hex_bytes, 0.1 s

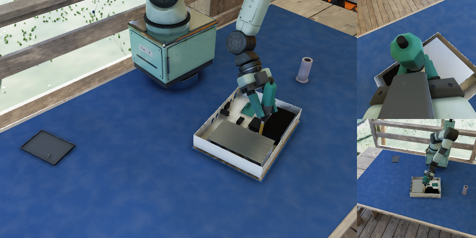R 264 700 797, 33 66 -67, -89 -1 -45, 38. Camera 830, 0 68 74, 100 0 0

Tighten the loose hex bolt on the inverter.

8118007EF800800800FEE
